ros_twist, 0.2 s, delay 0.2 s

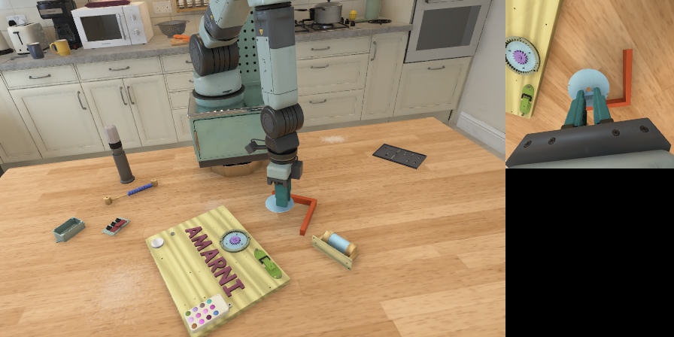R 330 99 73, 0 0 -100, -87 50 0, 17. Camera 945 -31 575, -84 8 -54, 13 99 -7

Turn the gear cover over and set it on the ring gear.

twist: {linear: {x: 0.112, y: -0.191, z: 0.002}, angular: {x: -0.01, y: -0.02, z: -0.90}}
gripper: {position: 0.009}
